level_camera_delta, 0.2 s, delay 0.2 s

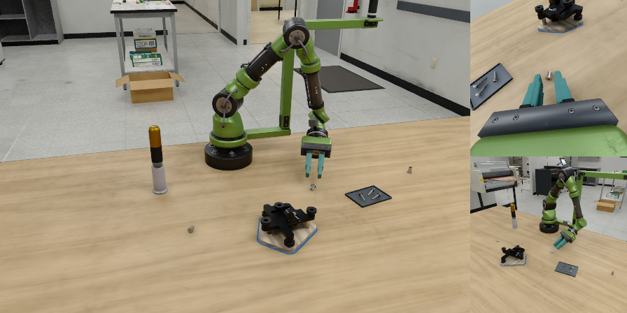R 246 602 1093, -18 55 -82, -98 0 21, 26. Camera 1404, 0 45 89, 100 0 0

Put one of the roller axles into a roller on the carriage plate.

R500502497500504500500
